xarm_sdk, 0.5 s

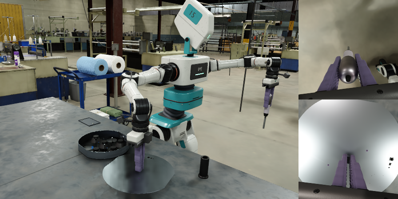R 326 -722 881, 0 0 -100, -26 97 0, 7. L 528 189 1005, 1 0 -100, -9 -100 0, 36. Base. Camera 929 -1351 1409, -64 72 -27, 74 67 3
right.set_servo_cartesian([326.4, -722.3, 880.6, -179.9, -0.3, -164.9])
right.set_gripper_position(48)
left.set_servo_cartesian([527.6, 188.9, 1004.6, -179.8, -0.5, -5.3])
left.set_gripper_position(237)
base.move(0.0, 0.0, 0.0)

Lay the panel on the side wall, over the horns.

right.set_servo_cartesian([326.2, -721.3, 881.6, -179.9, -0.2, -164.8])
right.set_gripper_position(0)
left.set_servo_cartesian([526.4, 189.7, 1006.6, -179.8, -0.5, -5.3])
left.set_gripper_position(3)
base.move(-145.4, -0.2, 0.2)
